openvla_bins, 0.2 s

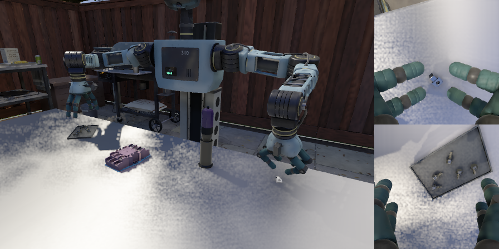R -464 -62 992, -1 94 34, -34 32 -89, 112, tips 19 -66 131, 19 66 131, -19 66 131, -19 -66 131. L 282 130 650, 21 81 55, 71 25 -65, 26, tips 19 21 109, 19 -21 109, -19 -21 109, -19 21 109. Base. Camera 375, 1 -94 -34

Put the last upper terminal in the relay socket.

128 128 128 128 128 128 255 128 128 128 128 128 128 128 128 128 128 128 128 124 130 131 135 79 106 59 128 128 128 128 128 128 128 128 128 128 128 128 128 128 128
